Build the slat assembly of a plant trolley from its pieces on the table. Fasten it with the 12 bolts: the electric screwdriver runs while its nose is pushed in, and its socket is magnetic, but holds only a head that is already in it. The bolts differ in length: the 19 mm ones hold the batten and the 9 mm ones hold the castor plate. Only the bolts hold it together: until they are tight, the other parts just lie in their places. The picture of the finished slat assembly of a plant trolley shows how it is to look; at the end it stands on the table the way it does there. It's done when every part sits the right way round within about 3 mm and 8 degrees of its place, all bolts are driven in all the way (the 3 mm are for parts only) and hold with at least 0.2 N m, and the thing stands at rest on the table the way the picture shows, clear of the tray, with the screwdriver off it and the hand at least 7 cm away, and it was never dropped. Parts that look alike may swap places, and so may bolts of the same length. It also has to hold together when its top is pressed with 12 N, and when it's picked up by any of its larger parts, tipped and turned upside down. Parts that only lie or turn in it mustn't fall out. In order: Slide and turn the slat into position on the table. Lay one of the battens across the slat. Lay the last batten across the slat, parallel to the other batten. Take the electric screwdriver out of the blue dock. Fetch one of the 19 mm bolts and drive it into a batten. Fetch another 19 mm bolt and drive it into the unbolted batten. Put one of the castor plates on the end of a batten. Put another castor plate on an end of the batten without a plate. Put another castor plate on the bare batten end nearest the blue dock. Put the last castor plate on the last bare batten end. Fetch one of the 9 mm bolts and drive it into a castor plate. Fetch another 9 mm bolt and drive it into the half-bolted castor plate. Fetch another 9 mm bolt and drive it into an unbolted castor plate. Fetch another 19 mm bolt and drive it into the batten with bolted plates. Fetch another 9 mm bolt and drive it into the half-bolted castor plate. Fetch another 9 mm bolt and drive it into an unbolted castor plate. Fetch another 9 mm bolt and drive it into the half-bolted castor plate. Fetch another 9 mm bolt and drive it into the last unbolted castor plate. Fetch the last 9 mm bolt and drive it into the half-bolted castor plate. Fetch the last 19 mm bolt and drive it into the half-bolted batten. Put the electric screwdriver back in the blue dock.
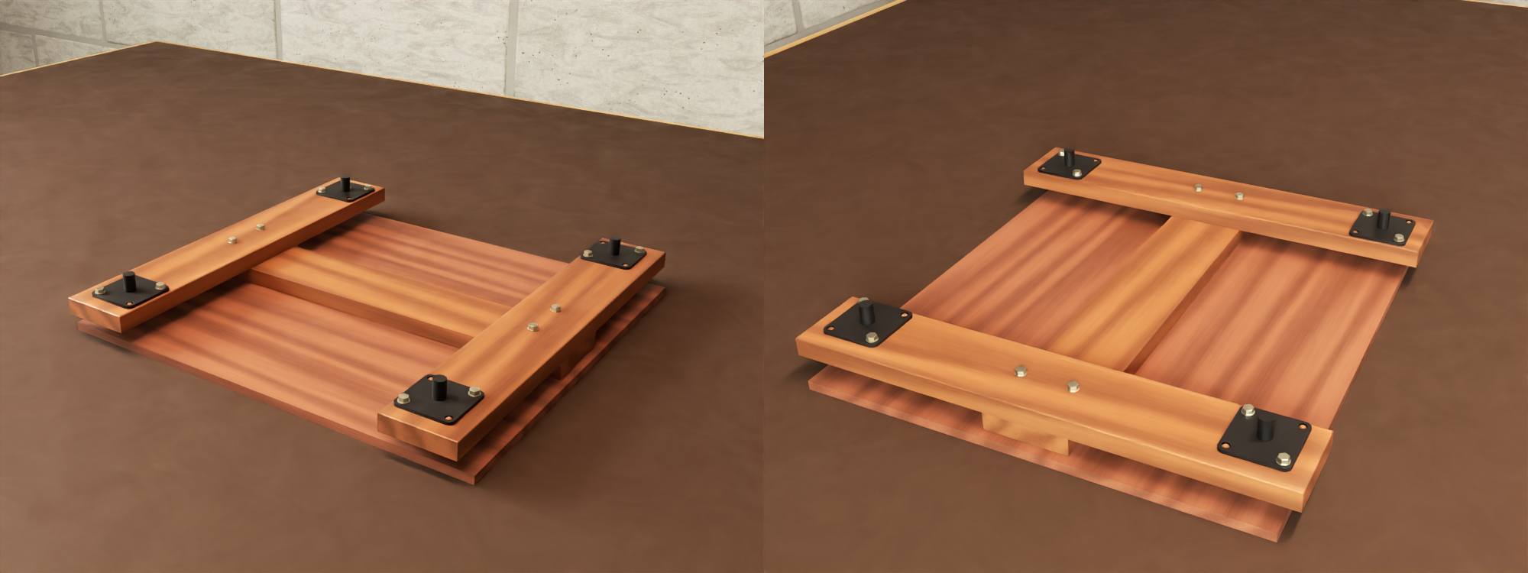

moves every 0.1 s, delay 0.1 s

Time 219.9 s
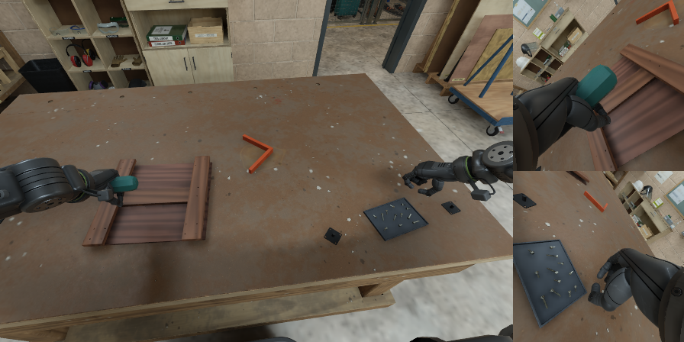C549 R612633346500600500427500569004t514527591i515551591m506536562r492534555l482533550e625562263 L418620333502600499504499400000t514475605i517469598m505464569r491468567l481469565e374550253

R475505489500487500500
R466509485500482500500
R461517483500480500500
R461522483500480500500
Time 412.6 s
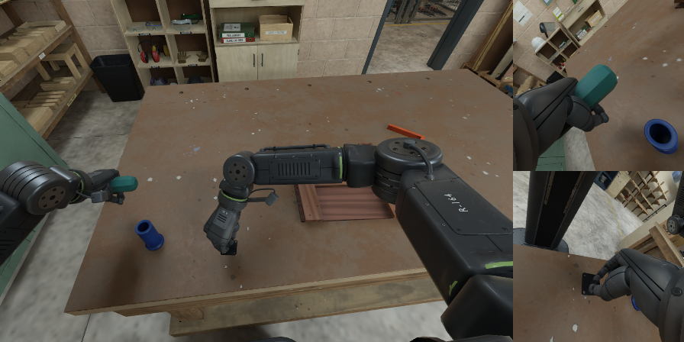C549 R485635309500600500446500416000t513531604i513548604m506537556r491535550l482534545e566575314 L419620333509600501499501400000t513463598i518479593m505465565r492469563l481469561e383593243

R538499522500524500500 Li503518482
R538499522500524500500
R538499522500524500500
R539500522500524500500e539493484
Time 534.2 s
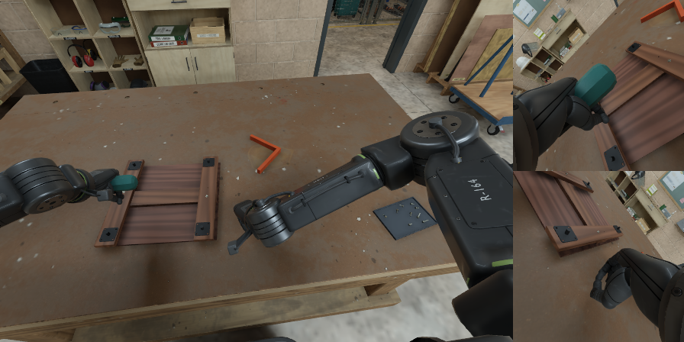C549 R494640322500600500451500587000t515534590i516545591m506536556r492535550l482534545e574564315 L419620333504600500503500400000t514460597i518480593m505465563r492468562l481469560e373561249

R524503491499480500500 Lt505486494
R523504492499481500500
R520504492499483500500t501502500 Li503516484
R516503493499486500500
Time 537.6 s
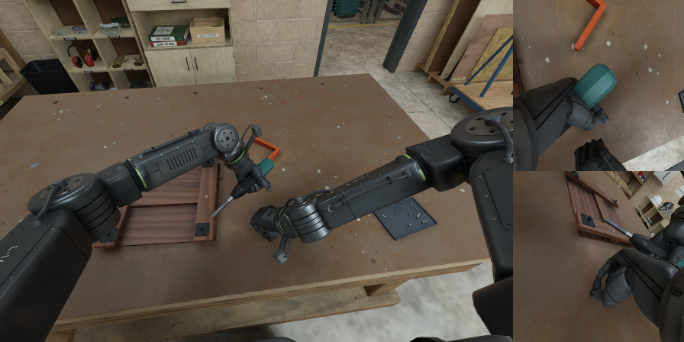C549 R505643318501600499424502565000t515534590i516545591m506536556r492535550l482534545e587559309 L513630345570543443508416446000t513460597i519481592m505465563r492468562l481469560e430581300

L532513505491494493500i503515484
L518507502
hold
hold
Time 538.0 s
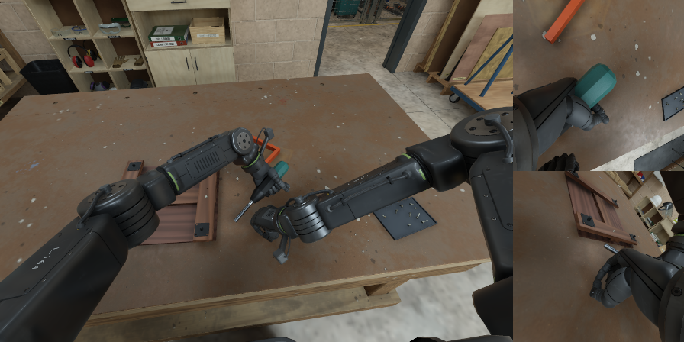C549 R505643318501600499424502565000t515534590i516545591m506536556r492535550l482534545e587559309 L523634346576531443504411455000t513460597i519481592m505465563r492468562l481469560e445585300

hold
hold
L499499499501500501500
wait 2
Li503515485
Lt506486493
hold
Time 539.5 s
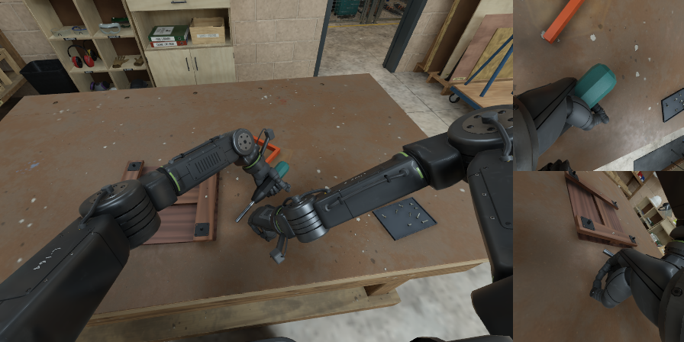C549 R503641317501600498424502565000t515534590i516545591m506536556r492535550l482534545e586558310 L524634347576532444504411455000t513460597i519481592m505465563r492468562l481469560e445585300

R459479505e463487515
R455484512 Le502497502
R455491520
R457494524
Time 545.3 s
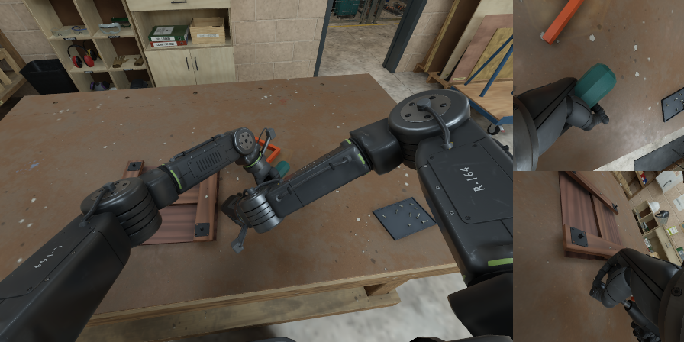C549 R488641327511599510424502565000t516535590i516545591m506537553r492536547l482535543e565557317 L524634347576532443504411455000t514460597i519481592m505465563r492468562l481469560e447584300

Ri502490493
hold
Rt500510494
R500499499i502490494
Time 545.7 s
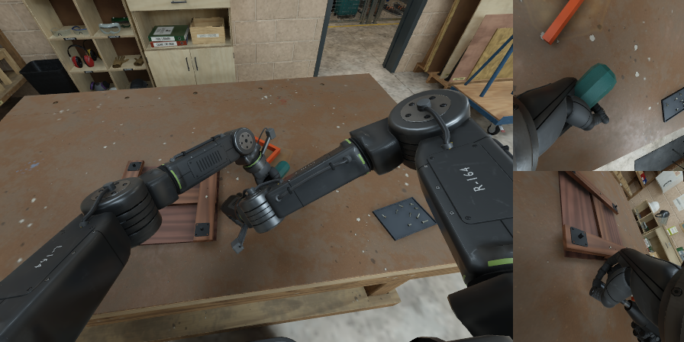C549 R488641327511599510424502565000t516535590i517545591m506537553r492536547l482535543e565557317 L524634347576532443504411455000t514460597i519481592m505465563r492468562l481469560e447584300

R498500498t500509495i501491495 L498499498
R497500496497500504500t500504498i500496498
R497500495492500508500t501500500i501500500
R497500494490501509500t501499500i501501500 Li503515485
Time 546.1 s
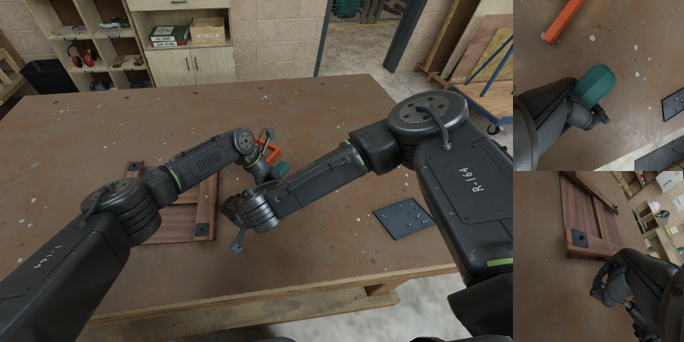C549 R487641326510599509424502565000t516535590i516545591m506537553r492536547l482535543e565557317 L524634347576532443504411455000t514460597i519481591m505465563r492468562l481469560e446584300

R497498494491500508500t501498500i501502500
R497491495494500506500t500497500i500503500e506494499
R499482497t500495500i500505500 Li504517482
R514479500498499501500t499495500i499504500m500499504r500500503l500500502
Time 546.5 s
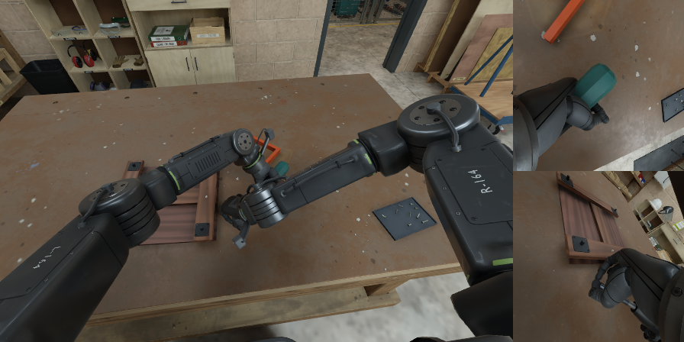C549 R486640325501600500424501565000t517532591i517547591m506537553r492536547l482535543e569558316 L524634347576532444504411455000t513460597i518480593m505465563r492468562l481469560e446585300

R533482504499498500500t499496500i499503500m500499506r500498505l500498504
R552488507500497500500m500499506r500497504l501497504 L495493498502500499500
R563493509500496500500t499499500i499501500m500500505r500498504l501498504e561489476 L490487497505500497500
R569496509500496500500m500500504r500500503l500500502e568498467 L482478496509500493500
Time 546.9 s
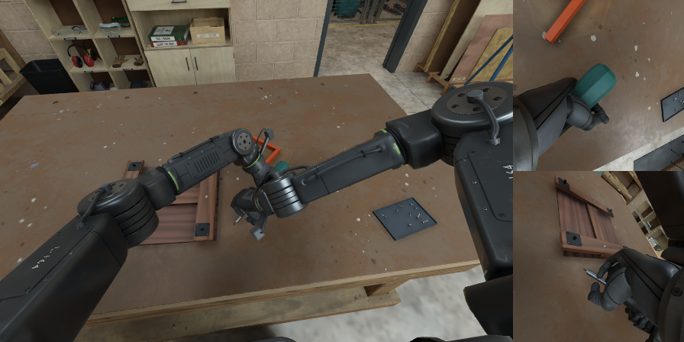C549 R497635326501600499423501563003t516528590i516551591m506536559r492534552l482533547e577552314 L523634347577531444503411454000t513460597i519481592m505465563r492468562l481469560e445585300

R571499509500495500500t499500500l500500502e569504460 L475469495513500489500i503516483e450503491
R571501509500495500500r500500502e565507455 L468463493516500486500
R570502509500495500500l500500502e558508453 L463461491517500485500e438511482
R569501510500496500500e550506453 L459459490518501484500i504516483
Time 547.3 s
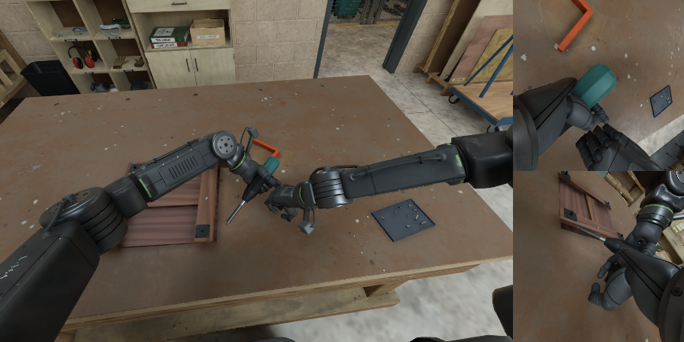C549 R519636329500600499419501559004t515528591i515551591m506536562r492534555l482533549e599555302 L516627346581530449493419442000t513460597i518481592m505465563r492468562l481469560e431587297

R568503510500496500500e543507454 L457461489518501483500
R568503510500496500500e537507454 L456463488519501483500e449509469
R569504510500495500500 L455465487519501483500
R570504509501495500500e526508459 L454468485519501483500
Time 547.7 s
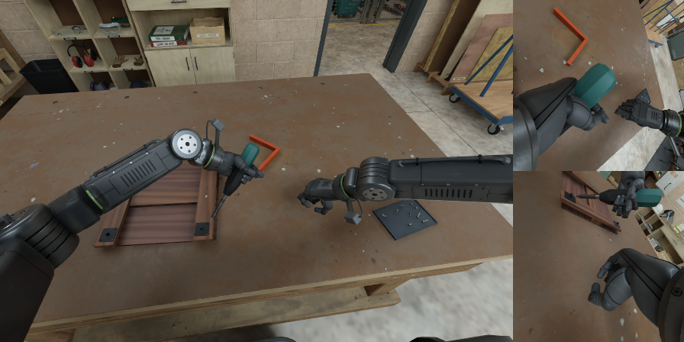C549 R541635333500600499417501556004t515528591i515551591m506536562r492534555l482533550e614555287 L503613343585524454480434428000t513460597i519481592m505465563r492468562l481469560e413588289

R570505508501495500500 L452471484518501482500e463512460
R569505509501495500500e516508468 L450475482518501482500
R569505510500495500500 L449477481519501482500
R569507511500495500500 L448481479519501483500i503515484e475514454
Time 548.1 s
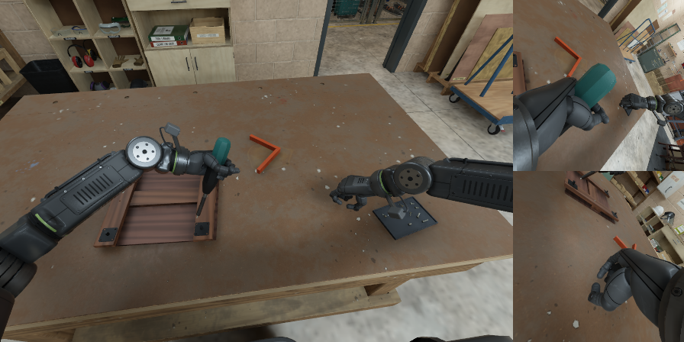C549 R563636336500600500414500551004t515528591i515551591m506536562r492534555l482533550e621556274 L489603339589516458469455416000t513460597i519481592m505465563r492468562l481469560e399591277

R569507511500495500500 L447482479519501483500
R569508512501495500500 L446486477519501483500
R568509511501495500500 L446490476519501482500m500500497
R566508511501495500500 L448493477518501483500
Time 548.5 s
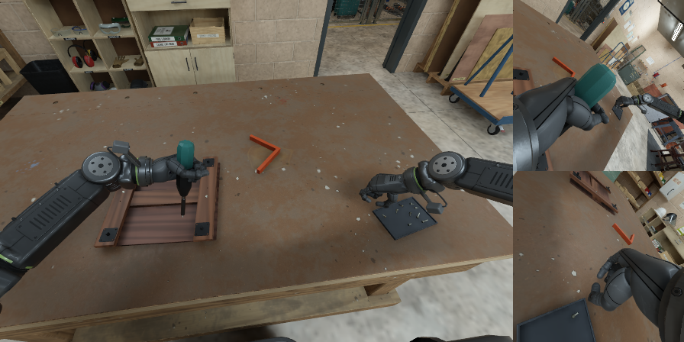C549 R585640340499600499412500547004t515528591i515551591m506536562r492534555l482533550e623558269 L473598333591508460462479410000t513460597i519481592m505466563r492468562l481469560e392596263

R562507509 L452495479517501484500
R548510506501497499500 L460497482514501486500e500511475
R531513502 L469498486511501489500
R515512500 L480499491i503515485
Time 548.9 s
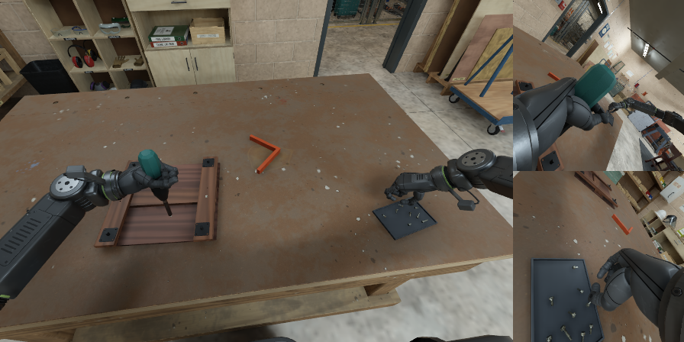C549 R603643342499600500410499543004t515528591i515551591m506536562r492534555l482533550e622560271 L458596327592500461461501408000t513460597i519481591m505466563r492468562l481469560e390601251

hold
R502503499
Li504517482
hold
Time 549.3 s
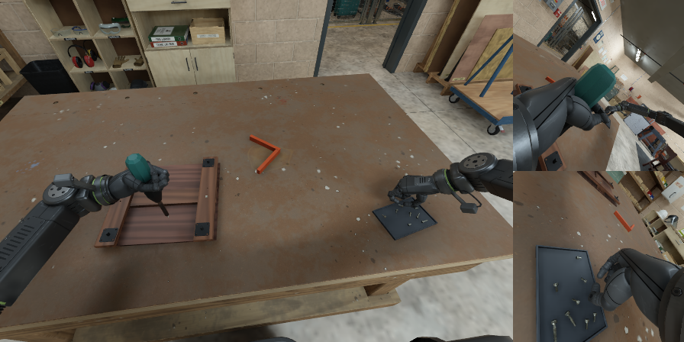C549 R606645342500600500410500543004t515528591i515551591m506536562r492534555l482533550e622562273 L455596326592497460460507408000t513460597i518480593m505466563r492468562l481469560e390602248

L500499498501500500500
hold
hold
hold
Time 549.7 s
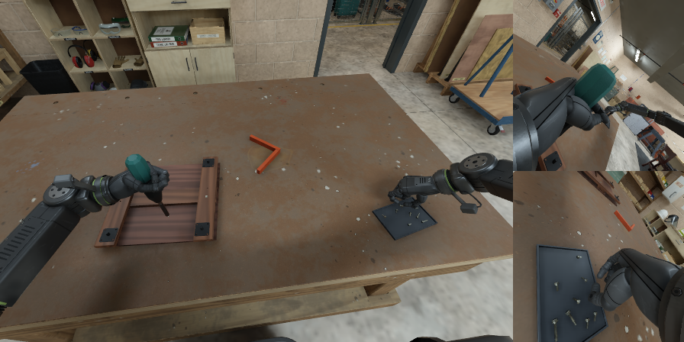C549 R606646342500600500410500543004t515528591i515551591m506536562r492534555l482533550e622562273 L455596326592497460460507408000t513460597i519481592m505466563r492468562l481469560e390602248

Li503516483
hold
hold
Li504516483
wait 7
Li503515484
L506499499
L515499498
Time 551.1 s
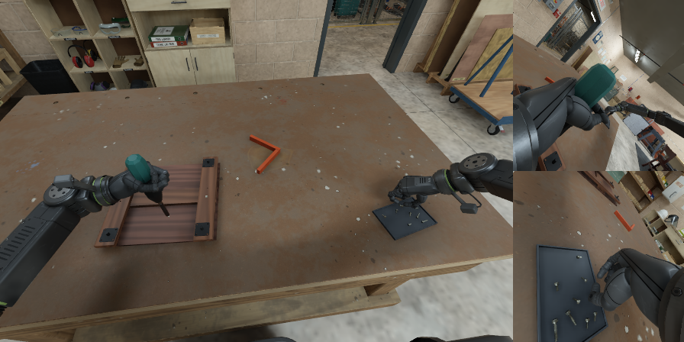C549 R606646342500600500410500543004t515528591i515551591m506536562r492534555l482533550e622562273 L455596326592497460460507408000t513460597i519481592m505466563r492468562l481469560e390602248

L530500496
L544501495
L552501493e512510508
L554500493
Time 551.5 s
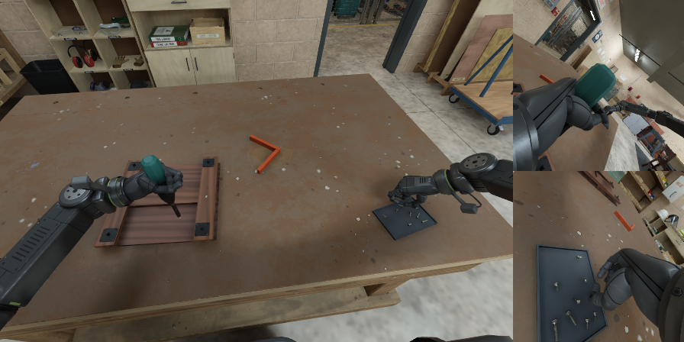C549 R606646342500600500410500543004t515528591i515551591m506536562r492534555l482533550e622562273 L464597325591497460460507409000t513460597i519481591m505466563r492468562l481469560e392604249

L546501493500500501500
L534503494i503515485
L521506495
L511508497
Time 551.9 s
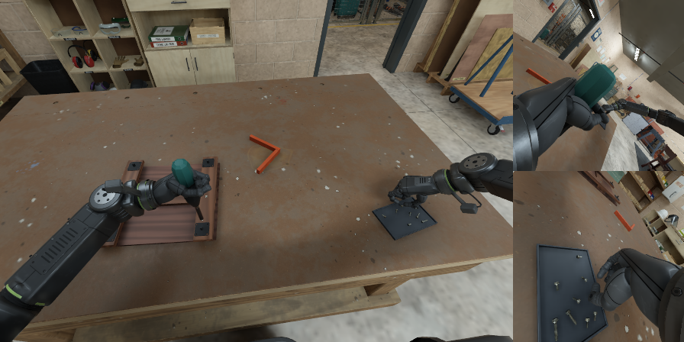C549 R606646342500600500410500543004t515528591i515551591m506536562r492534555l482533550e621562273 L478598323591497459460507409000t513460597i518480592m505466563r492468562l481469560e396607252

L505507498t507486494i504517482
hold
hold
hold
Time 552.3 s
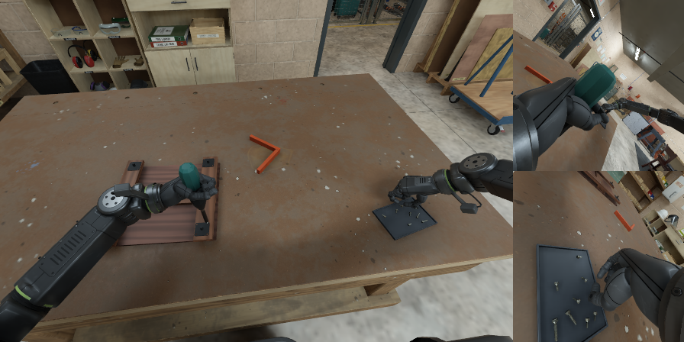C549 R606646342500600500410500543004t515528591i515551591m506536562r492534555l482533550e621562273 L480600323591497460460507409000t513460597i518480593m505466563r492468562l481469560e398609252

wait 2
Li503516483
L499501499
L499503499
L499506498
L499507498
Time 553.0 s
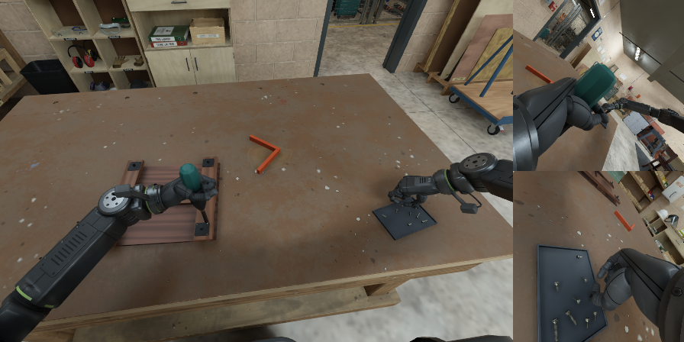C549 R606646342500600500410500543004t515528591i515551591m506536562r492534555l482533550e621562273 L480601323591497460460507409000t514461597i518481592m505466563r492468562l481469560e398609252

L500509498
L500509499
L500506499
L499504499i503515484
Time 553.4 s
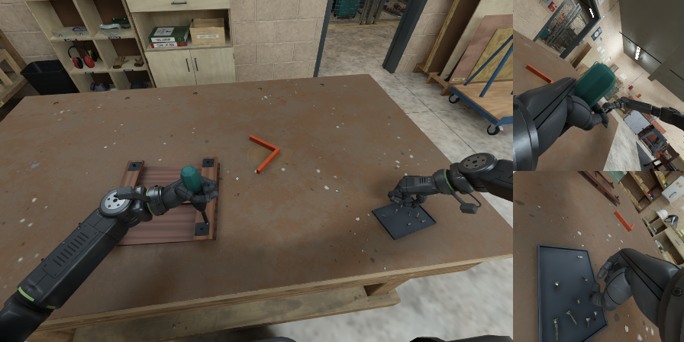C549 R606646343500600500410500543004t515528591i515551591m506536562r492534555l482533550e621562274 L480603323592498460460507409000t514461597i519481592m505466563r492468562l481469560e398610252

hold
L499501499
L499502499
hold
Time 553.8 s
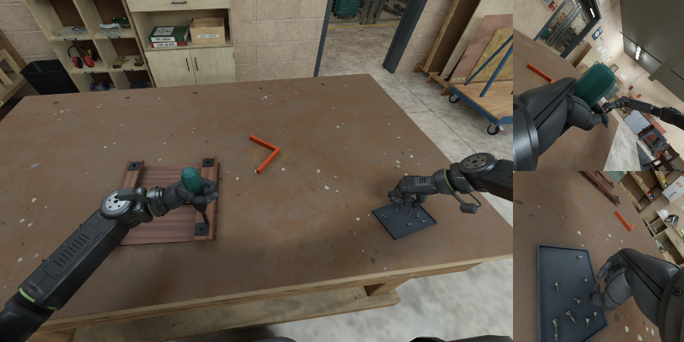C549 R606646343500600500410500543004t515528591i515551591m506536562r492534555l482533550e621562273 L480603323592498460460507409000t514461597i519481592m505466563r492468562l481469560e399610251

L498502500
L498502500
L498502499i503515485
Lt506485493
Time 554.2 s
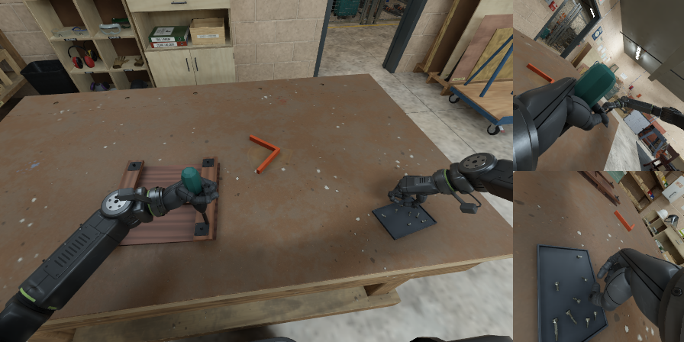C549 R606646343500600500410500543004t515528591i515551591m506536562r492534555l482533550e621562273 L480603323592498460460507409000t514461597i519481591m505466563r492468562l481469560e399610252

L499503498
Lt506486493i504517482
L500502499t506486494
L500502499
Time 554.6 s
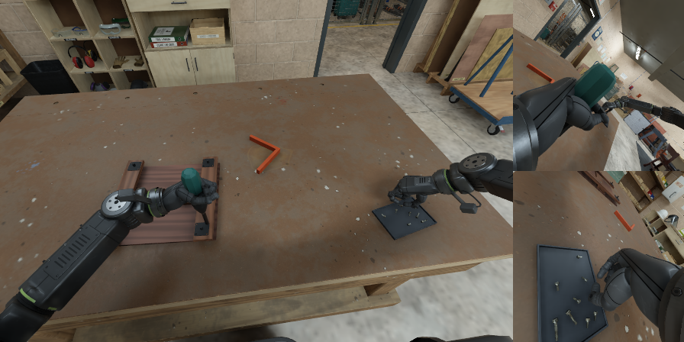C549 R606646343500600500410500543004t515528591i515551591m506536562r492534555l482533550e621562273 L480604323592498460460507409000t514460597i518480593m505466563r492468562l481469560e399610251

L500502500
hold
L499503500i503516483
L499503501
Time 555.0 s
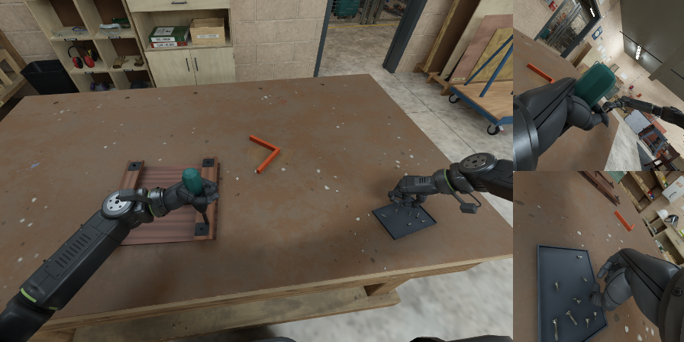C549 R606646343500600500410500543004t515528591i515551591m506536562r492534555l482533550e621562273 L481604323592498460460507409000t514461597i519481592m505466563r492468562l481469560e399610251

hold
L498502501
hold
L497503500
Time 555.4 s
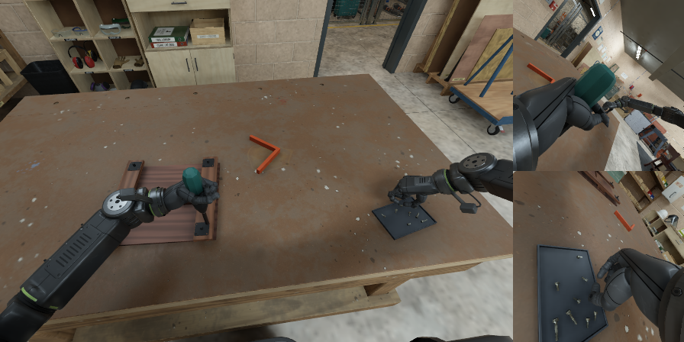C549 R606646343500600500410500543004t515528591i515551591m506536562r492534555l482533550e621562273 L481604323592498460460507409000t513461597i519481592m505466563r492468562l481469560e399610252

L497503499
L497503498
L497503498i503515484
L498503498
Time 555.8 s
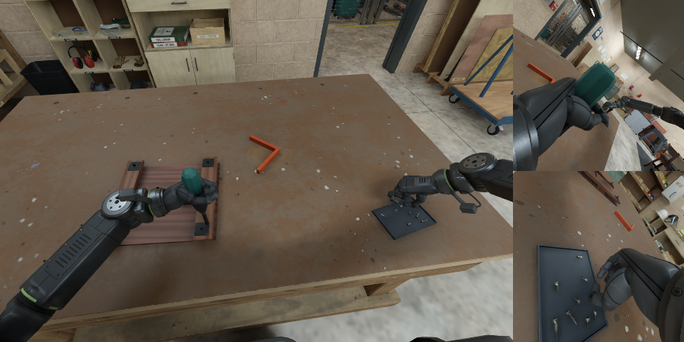C549 R606646343500600500410500543004t515528591i515551591m506536562r492534555l482533550e621562273 L480604323592498460460507409000t514461597i519481591m505466563r492468562l481469560e399610252

hold
L499503498
hold
L499502498t506485493
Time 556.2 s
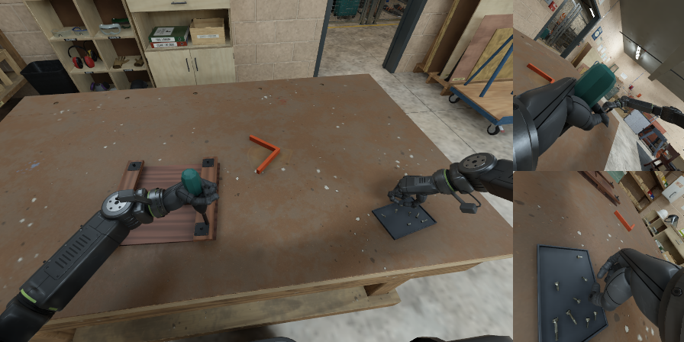C549 R606646343500600500410500543004t515528591i515551591m506536562r492534555l482533550e621562273 L480604323592498460460507409000t513461597i519481592m505466563r492468562l481469560e399610251

Li503515485
hold
L499502499
Lt507486494i504517482
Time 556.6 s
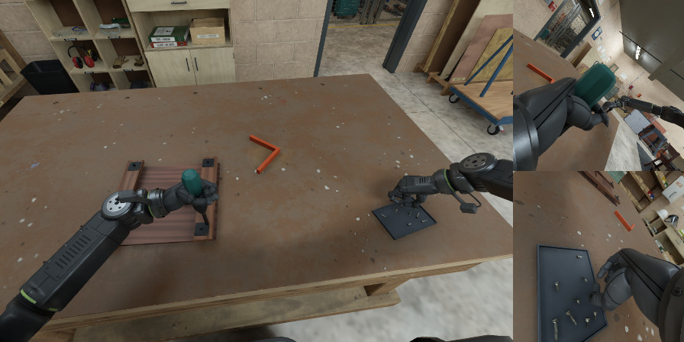C549 R606646343500600500410500543004t515528591i515551591m506536562r492534555l482533550e621562273 L480604322592498460460507409000t513460597i518480593m505466563r492468562l481469560e399610251

Le550538485
hold
L499504499t506486494
hold
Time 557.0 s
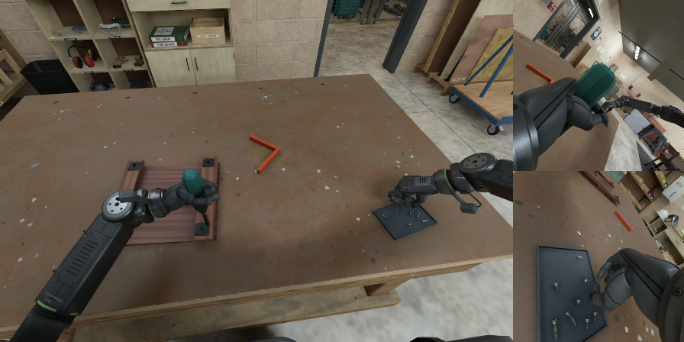C549 R606646343500600500410500543004t515528591i515551591m506536562r492534555l482533550e621562273 L481604322592498460460508409000t514461597i519481592m505466563r492468562l481469560e407617248

L500503499i503516483
hold
L499503499
hold
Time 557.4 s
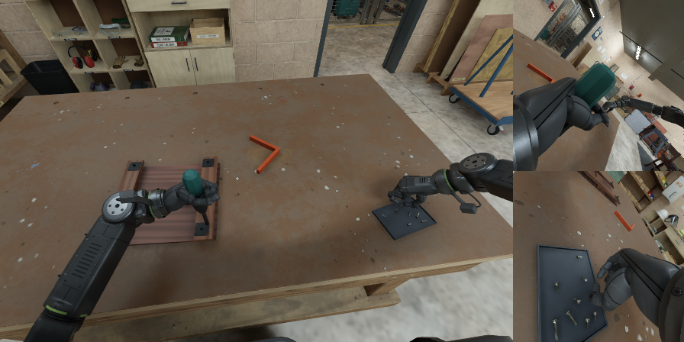C549 R606646343500600500410500543004t515528591i515551591m506536562r492534555l482533550e621562273 L481604322592499460460507409000t514461597i519481592m505466563r492468562l481469560e411620247

L499504499
hold
hold
hold
Li503515484
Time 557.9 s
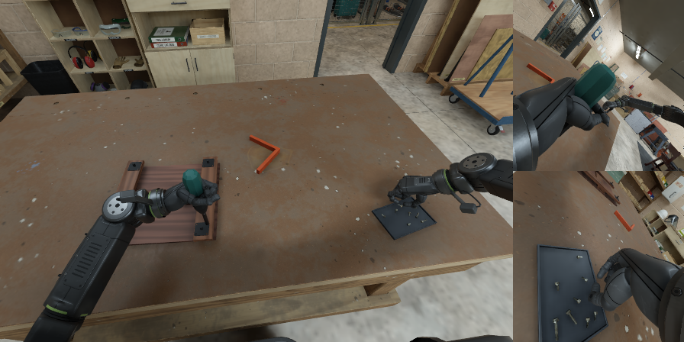C549 R606646343500600500410500543004t515528591i515551591m506536562r492534555l482533550e621562274 L481605323592499460460508409000t514461597i519481592m505466563r492468562l481469560e411620248

hold
hold
hold
Le510506497
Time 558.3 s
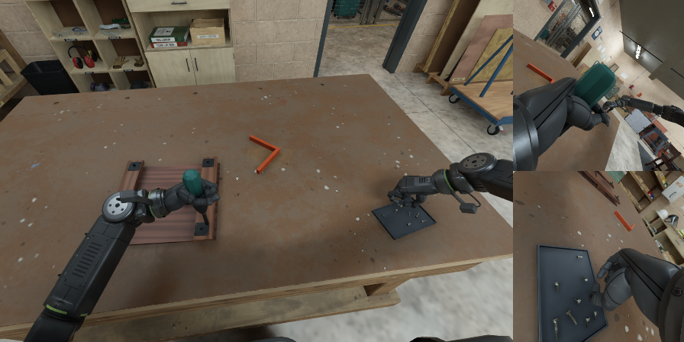C549 R606646343500600500410500543004t515528591i515551591m506536562r492534555l482533550e621562274 L481605323592499460460507409000t514461597i519481592m505466563r492468562l481469560e411620248

L499504499
hold
Li503515485
hold
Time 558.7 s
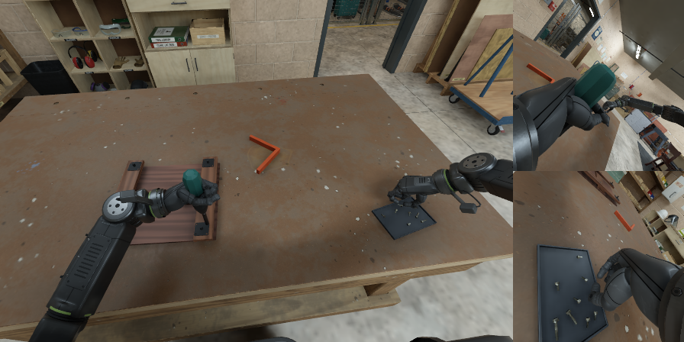C549 R605646343500600500410500543004t515528591i515551591m506536562r492534555l482533550e621562274 L481605323592499460460508409000t514461597i519481591m505466563r492468562l481469560e413621247

hold
Li504517482
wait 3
R498501498
R496504494500502500500 Li503516483
R495507490500504500500
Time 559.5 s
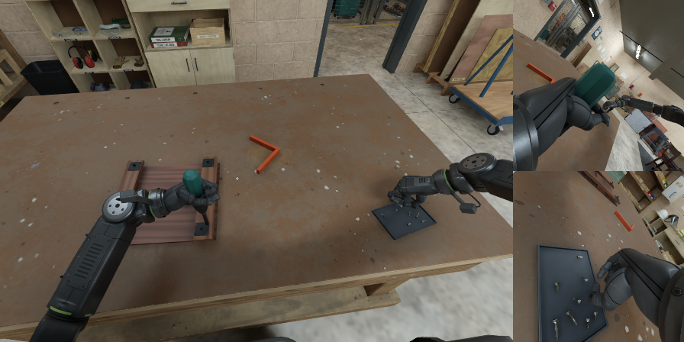C549 R605646343500600500410500543004t515528591i515551591m506536562r492534555l482533550e621562274 L481605323592499460460508409000t514461597i519481592m505466563r492468562l481469560e413621247

R495510489500504500500
R495511490500503500500
R496511494500502500500
R497509497
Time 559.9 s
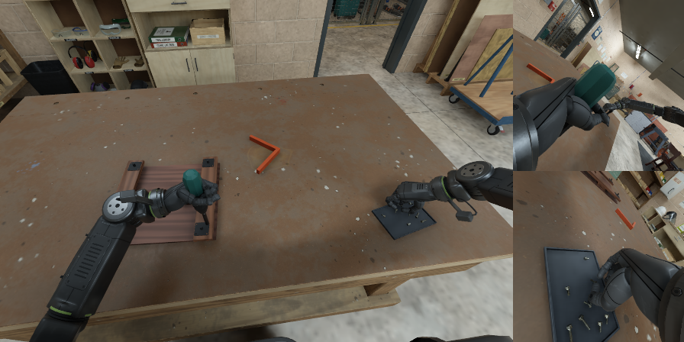C549 R604649340500600500411500546004t515528591i515551591m506536562r492534555l482533550e622562272 L481605323592499460460508409000t514461597i519481592m505466563r492468562l481469560e413621247

hold
R499502500 Li503515484
hold
hold
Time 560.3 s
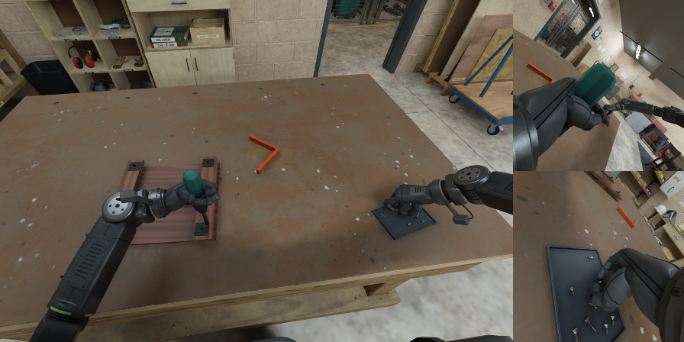C549 R604651339500600500412500547004t515528591i515551591m506536562r492534555l482533550e622563272 L481605323592499460460508409000t514461597i519481592m505466563r492468562l481469560e413621247

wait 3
R499500499
Li503515485
hold
R499501500
Li504517482
Rt500502500i500499501
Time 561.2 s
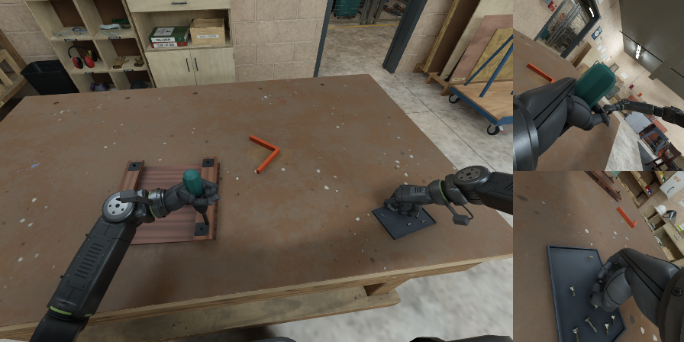C549 R604651339500600500412500547003t515528590i515551591m506536562r492534555l482533550e622563272 L481605323592499460460508409000t514461597i518480593m505466563r492468562l481469560e413621247

Rt500502499i500498500l501500499
Rt501505498i501496498m500500498r500500498l501500498
Rt501505498i501495498m500500497
Rt500503499i500498499r500500497l501500498 Li503516483
Rt500503499i500498500m500500497l500500498
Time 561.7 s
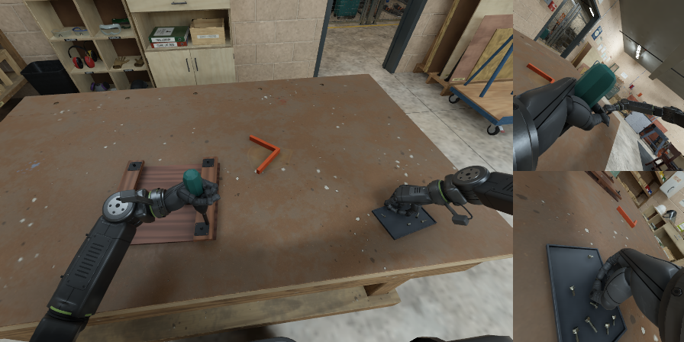C549 R604652339500600500412500547000t515532589i516547589m506536560r492534553l483533549e621563272 L481605323592499460460507409000t514461597i519481592m505466563r492468562l481469560e413621247

Ri500498500m500500497r500500498
Rt500503500r500500498l500500498
R499500499t500503500i500497500m500500497r500500498
Rt500503499r500500498l500500498
